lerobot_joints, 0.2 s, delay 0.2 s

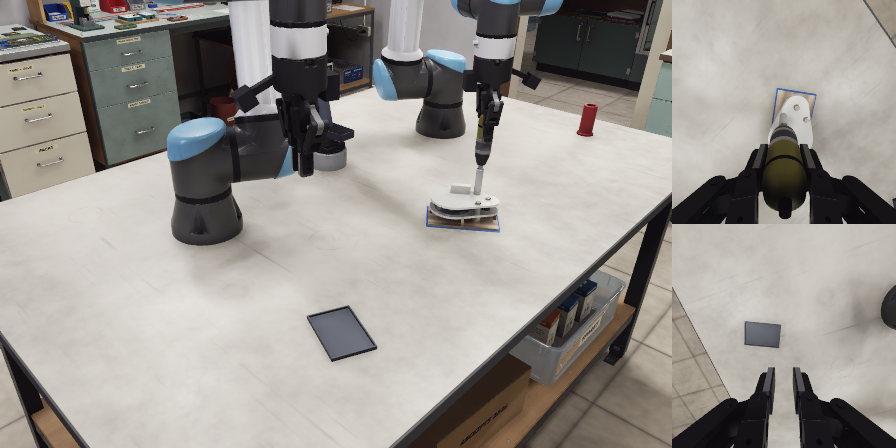R joints -29 -20 115 95 90 -101, 428 -471 291, 1 -1 -100, -95 30 -1, 18. L joints 32 6 105 113 90 -104, 430 38 203, 3 0 -100, 70 -71 2, 33. Camera 1019 -997 628, -61 62 -50, 71 70 0
{"right_j1.pos": -28.8, "right_j2.pos": -20.0, "right_j3.pos": 114.6, "right_j4.pos": 95.0, "right_j5.pos": 90.0, "right_j6.pos": -101.3, "right_grip.pos": 22, "left_j1.pos": 31.6, "left_j2.pos": 6.2, "left_j3.pos": 105.5, "left_j4.pos": 113.0, "left_j5.pos": 90.5, "left_j6.pos": -103.6, "left_grip.pos": 39}

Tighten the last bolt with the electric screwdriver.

{"right_j1.pos": -28.8, "right_j2.pos": -19.9, "right_j3.pos": 114.6, "right_j4.pos": 95.0, "right_j5.pos": 90.0, "right_j6.pos": -101.2, "right_grip.pos": 22, "left_j1.pos": 31.6, "left_j2.pos": 6.6, "left_j3.pos": 106.0, "left_j4.pos": 113.8, "left_j5.pos": 90.3, "left_j6.pos": -103.7, "left_grip.pos": 27}
